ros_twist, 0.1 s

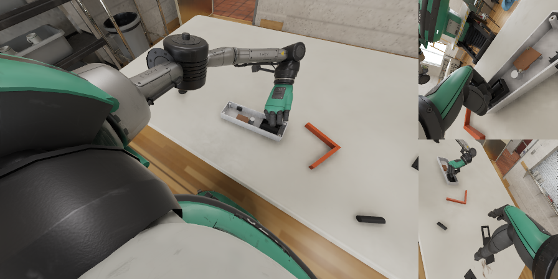R 404 -408 317, 0 0 -100, 76 65 0, 96, tips 15 -12 123, 21 102 125, 4 106 125, -13 106 121, -28 105 102. L 488 55 43, -7 -32 -94, 100 4 -9, 0, tips 21 -44 80, 18 -47 124, 6 -44 75, -10 -40 66, -22 -39 60. Base. Head 35 54. Camera 122 42 492, 35 34 -87, 57 -82 -9

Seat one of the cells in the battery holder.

right_twist: {linear: {x: 0.000, y: 0.000, z: 0.000}, angular: {x: 0.00, y: 0.00, z: 0.00}}
right_gripper: {position: 0.096}
right_thumb: {thumb_x: 0.000, thumb_y: 0.000, thumb_z: 0.000}
right_index: {index_x: 0.000, index_y: 0.000, index_z: 0.000}
right_middle: {middle_x: 0.000, middle_y: 0.000, middle_z: 0.000}
right_ring: {ring_x: 0.000, ring_y: 0.000, ring_z: 0.000}
right_little: {little_x: 0.000, little_y: 0.000, little_z: 0.000}
left_twist: {linear: {x: 0.004, y: -0.001, z: 0.001}, angular: {x: 0.00, y: 0.00, z: 0.00}}
left_gripper: {position: 0.000}
left_thumb: {thumb_x: 0.000, thumb_y: 0.000, thumb_z: 0.000}
left_index: {index_x: 0.000, index_y: 0.000, index_z: 0.000}
left_middle: {middle_x: 0.000, middle_y: 0.000, middle_z: 0.000}
left_ring: {ring_x: 0.000, ring_y: 0.000, ring_z: 0.000}
left_little: {little_x: 0.000, little_y: 0.000, little_z: 0.000}
cmd_vel: {linear: {x: 0.000, y: 0.000}, angular: {z: 0.00}}
head: {pan: 0.00, tilt: 0.00}
